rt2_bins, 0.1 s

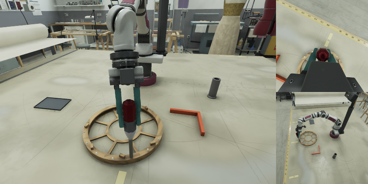R 607 58 170, 35 13 -93, 35 -94 0, 32. Camera 882 136 418, -85 -17 -49, -19 98 -1

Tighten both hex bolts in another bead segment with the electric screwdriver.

0 128 128 128 128 128 128 253
